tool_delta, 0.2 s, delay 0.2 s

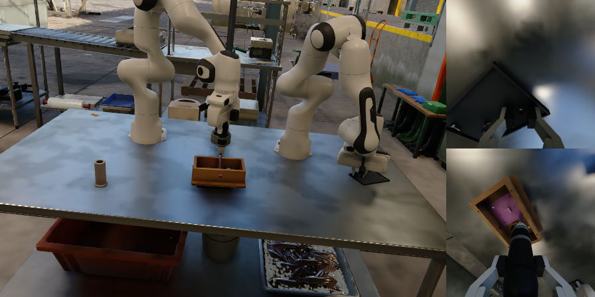R 42 485 1286, 1 100 -1, 46 0 89, 34. L 652 683 1383, 2 100 3, -94 1 34, 16. Camera 1460, 3 40 91, 100 -9 0

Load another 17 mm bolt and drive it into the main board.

R500500494500500500491 L500500500
